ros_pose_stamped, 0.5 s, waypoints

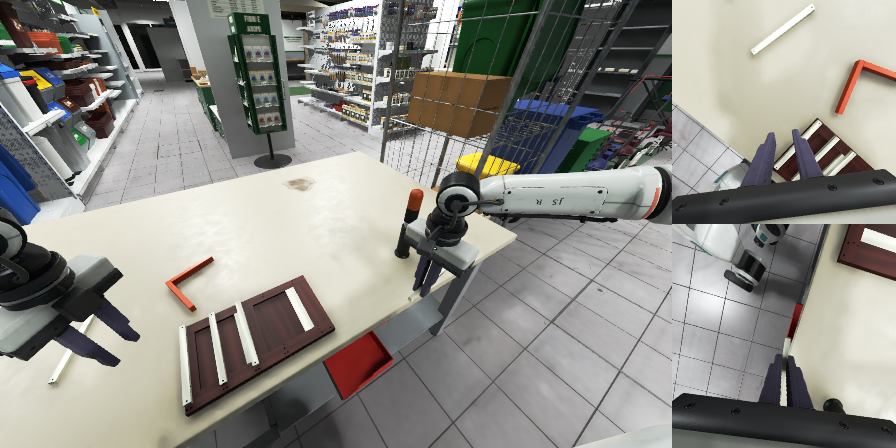R 413 -310 77, 1 0 -100, 92 38 1, 8. L 427 290 117, 0 0 -100, 91 -42 0, 30. Base. Head -16 38. Camera 153 -24 527, 76 -22 -61, -27 -96 0
right_pose: {position: {x: 0.4130, y: -0.3095, z: 0.0768}, orientation: {x: 0.555, y: 0.832, z: 0.001, w: 0.003}}
right_gripper: {position: 0.0084}
left_pose: {position: {x: 0.4270, y: 0.2901, z: 0.1170}, orientation: {x: 0.843, y: 0.538, z: 0.001, w: 0.001}}
left_gripper: {position: 0.0296}
base: {forward: 0.0000, left: 0.0000, turn_left: 0.000}
head: {pan: -0.278, tilt: 0.662}

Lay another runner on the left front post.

right_pose: {position: {x: 0.4195, y: -0.3001, z: 0.0770}, orientation: {x: 0.548, y: 0.837, z: 0.005, w: 0.003}}
right_gripper: {position: 0.0000}
left_pose: {position: {x: 0.4209, y: 0.2991, z: 0.1179}, orientation: {x: 0.836, y: 0.548, z: 0.001, w: 0.002}}
head: {pan: -0.275, tilt: 0.662}
